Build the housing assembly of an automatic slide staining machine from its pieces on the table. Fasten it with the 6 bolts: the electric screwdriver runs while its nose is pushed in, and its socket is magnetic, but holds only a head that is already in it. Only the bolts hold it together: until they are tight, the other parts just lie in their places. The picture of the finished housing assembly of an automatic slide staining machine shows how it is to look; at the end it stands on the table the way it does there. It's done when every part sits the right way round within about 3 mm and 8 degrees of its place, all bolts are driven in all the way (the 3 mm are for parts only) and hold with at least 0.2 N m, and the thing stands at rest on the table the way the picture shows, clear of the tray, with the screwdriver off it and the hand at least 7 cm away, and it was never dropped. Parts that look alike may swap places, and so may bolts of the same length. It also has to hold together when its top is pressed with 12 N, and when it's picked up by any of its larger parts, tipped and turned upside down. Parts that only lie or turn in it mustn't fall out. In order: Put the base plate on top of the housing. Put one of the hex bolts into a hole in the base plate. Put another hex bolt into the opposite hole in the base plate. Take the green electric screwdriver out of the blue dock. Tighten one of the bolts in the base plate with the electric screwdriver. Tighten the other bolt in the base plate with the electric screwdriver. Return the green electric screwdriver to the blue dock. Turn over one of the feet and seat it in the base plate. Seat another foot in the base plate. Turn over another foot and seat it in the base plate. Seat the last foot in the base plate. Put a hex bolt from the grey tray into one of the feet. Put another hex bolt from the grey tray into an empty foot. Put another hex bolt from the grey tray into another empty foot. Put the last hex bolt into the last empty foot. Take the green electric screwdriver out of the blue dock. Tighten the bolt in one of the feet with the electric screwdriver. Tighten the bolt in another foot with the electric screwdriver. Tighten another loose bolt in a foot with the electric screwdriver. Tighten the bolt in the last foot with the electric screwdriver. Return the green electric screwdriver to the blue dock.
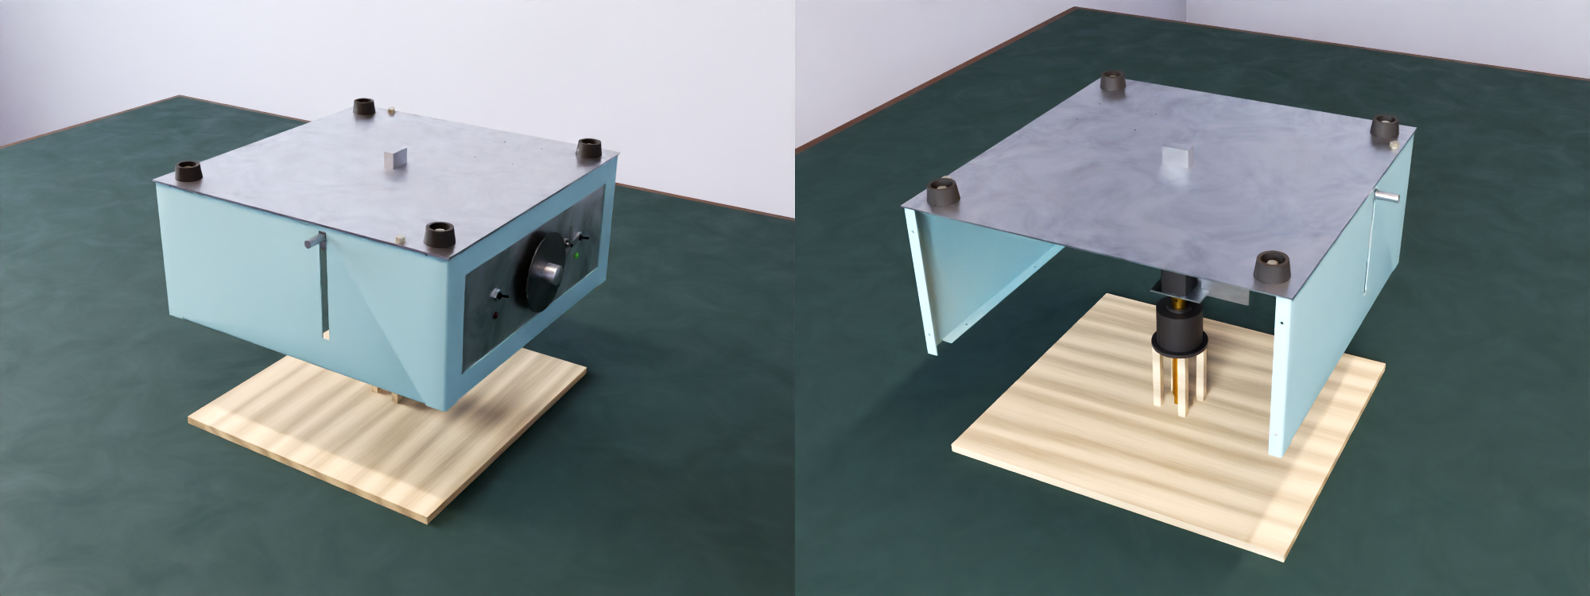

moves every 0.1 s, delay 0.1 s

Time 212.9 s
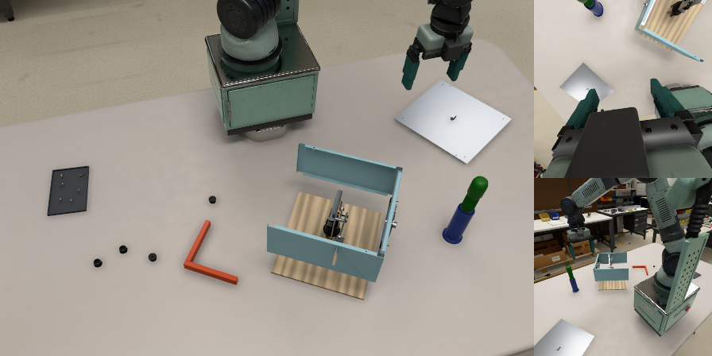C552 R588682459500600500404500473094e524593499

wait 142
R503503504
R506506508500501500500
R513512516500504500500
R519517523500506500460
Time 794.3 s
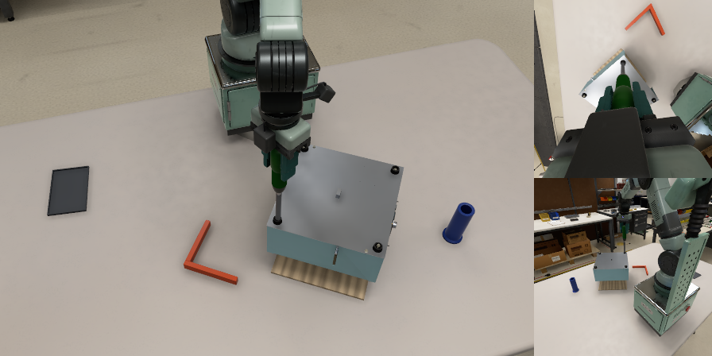C552 R508680398501600500432501573034e505597476

hold
R499499500
hold
hold
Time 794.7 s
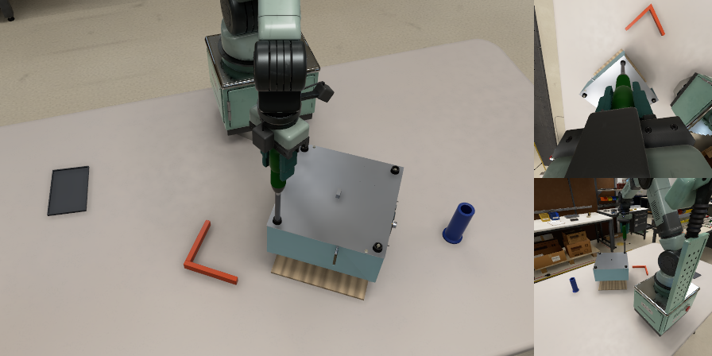C552 R508680398501600500432501573034e505597476

hold
hold
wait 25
R501499499501500501500
hold
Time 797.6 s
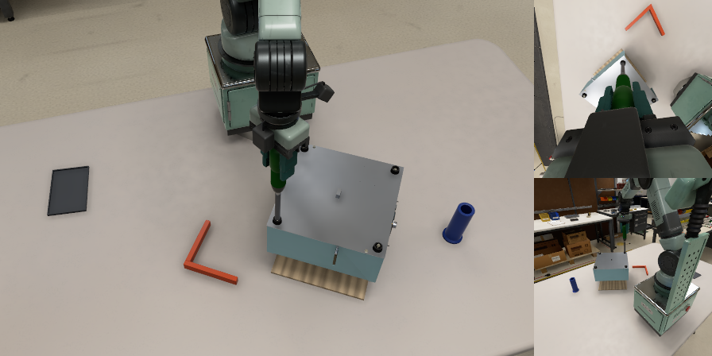C552 R508680398501600500432501573034e505597476

hold
R499500500
R499501500
hold
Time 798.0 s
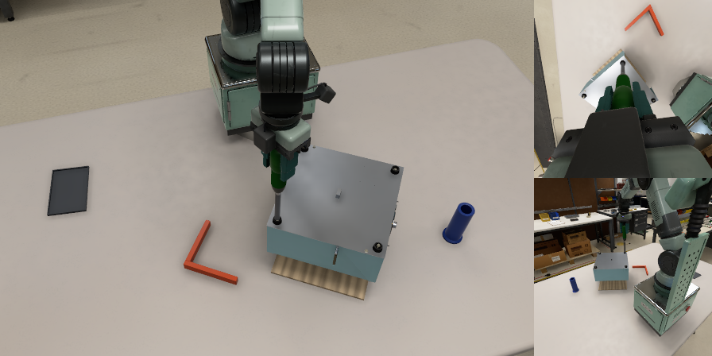C552 R508680397500600501432500573034e506597475

R500501501
hold
hold
hold
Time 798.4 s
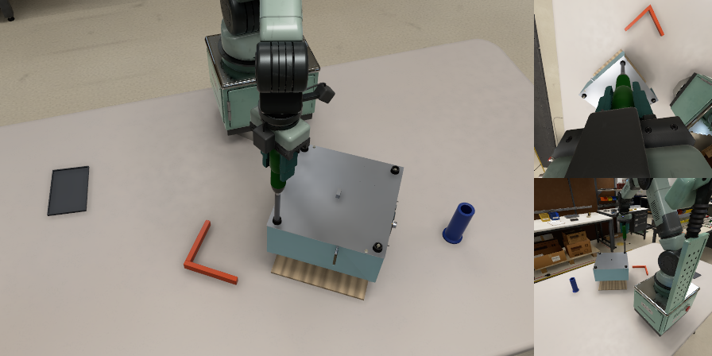C552 R508680398500600500432500573034e505597475

hold
hold
hold
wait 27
R500500501
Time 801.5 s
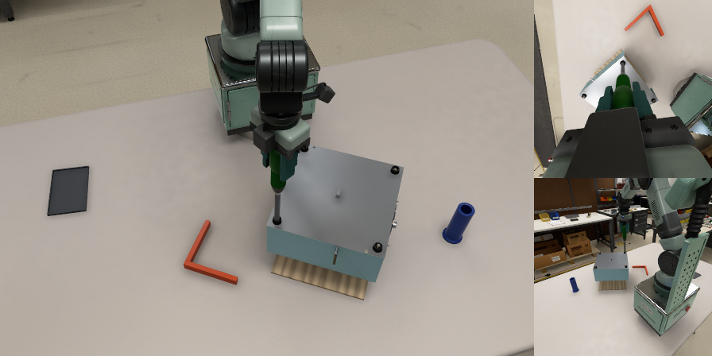C552 R508680398500600500432500573034e505597475

R500498501500499500500
R500496500500498500500
R499493501500493500500
R496491504500486500500
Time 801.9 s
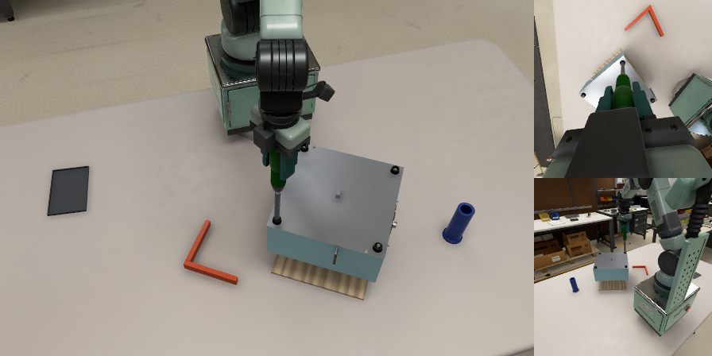C552 R508679398500600501431500572034e505597476

R494491508500479500500
R493493509500475500500
R494495508500478500500
R494497506500484499500
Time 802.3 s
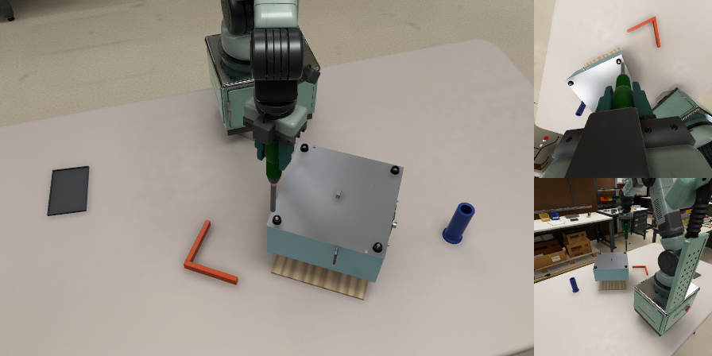C552 R506677401500600500412500548034e503595479

R497499503500491499500
hold
hold
hold
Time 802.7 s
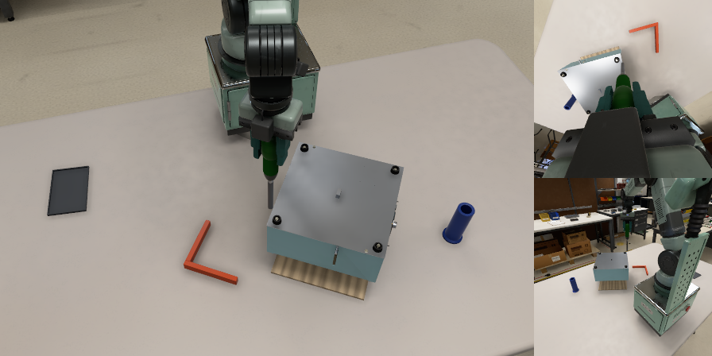C552 R504676402501600500407501538034e501594480

hold
hold
hold
hold
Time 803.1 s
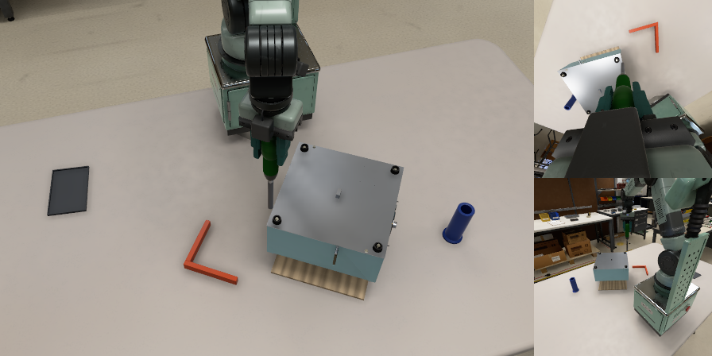C552 R504676402501600500407501538034e501594480

hold
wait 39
R501499499
R502499498
R505500495
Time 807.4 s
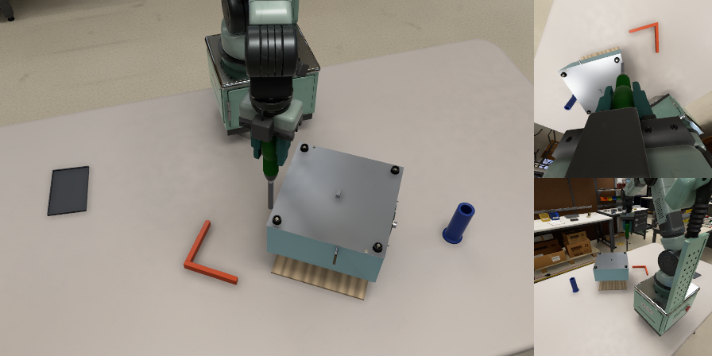C552 R505676402501600500407501538034e501594480

R507502491500500501500
R508503490
R507504491
R505504494
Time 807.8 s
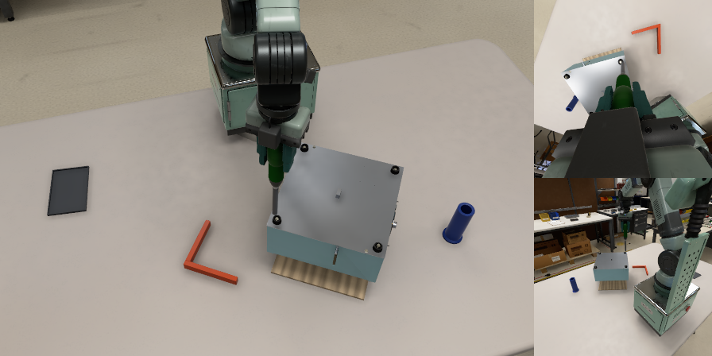C552 R507677399500600501407500538034e503596477

R502503498
R500502499
R500502500
R500503500
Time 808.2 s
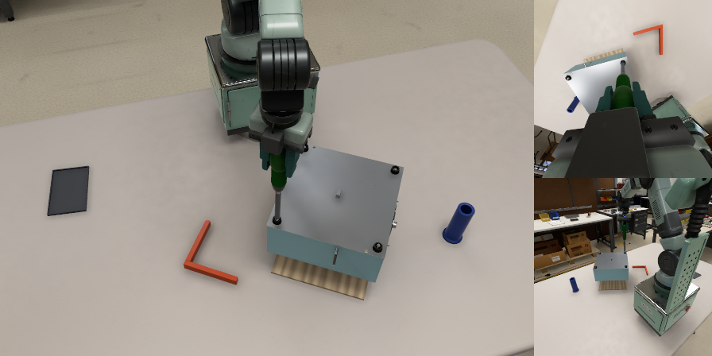C552 R508679397500600500407500538034e503597475

R500503501
R500503501
R499504500
hold
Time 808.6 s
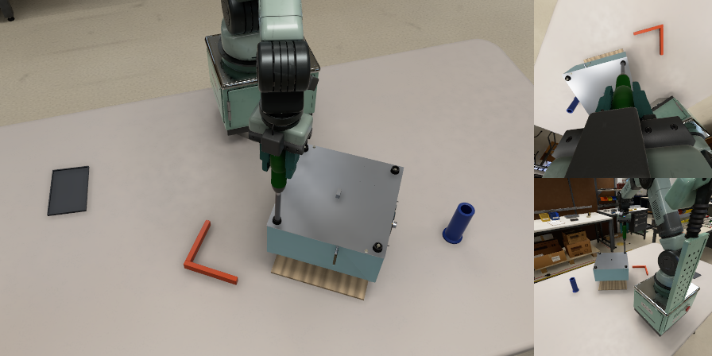C552 R508680398500600500407500538034e504597475

R499504500
hold
R499504500
R500503499
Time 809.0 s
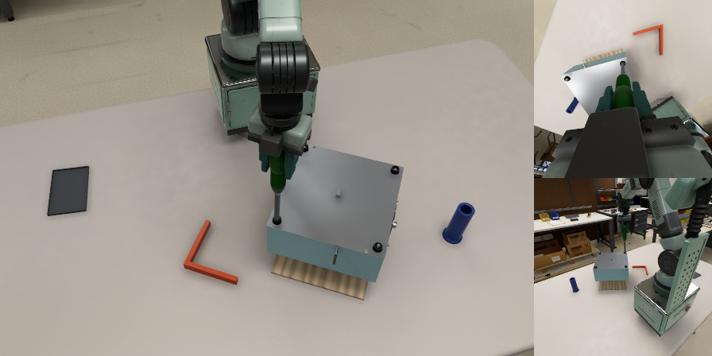C552 R508680397500600501407499538034e504597475

hold
R501502499
R501502501
hold
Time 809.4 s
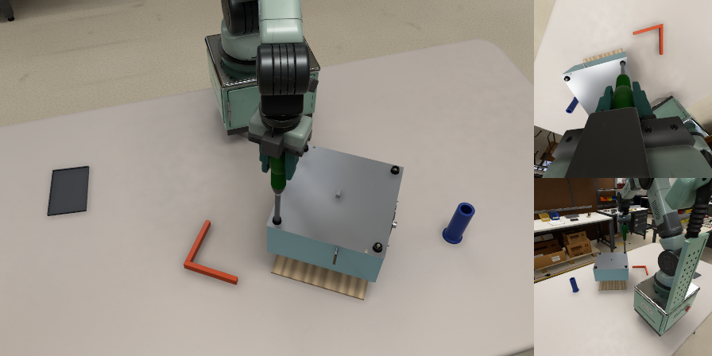C552 R508681397500600501407499538034e504597474

R500501501
hold
R499502501
R499502500
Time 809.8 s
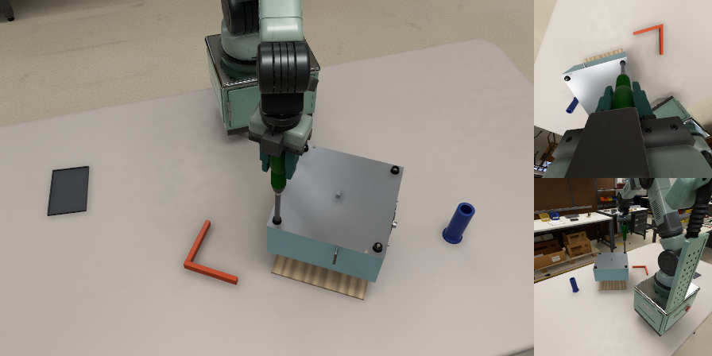C552 R508680398500600501407500538034e504597475

R499501499
hold
hold
R500501499
